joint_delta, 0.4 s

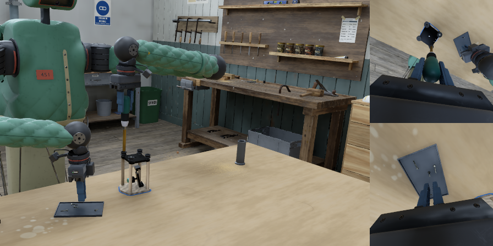R joints 74 44 -94 119 -109 79 -156, 641 -107 804, 5 5 -100, -80 60 -1, 9. L joints 89 43 -79 129 96 -98 102, 567 94 1069, -1 -1 -100, 26 -96 1, 34. Torso joints 657. Camera 1699 -584 1344, -74 63 -24, 64 77 5

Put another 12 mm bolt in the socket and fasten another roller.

R500500503501502503500510 L511501493505505505663490 T495
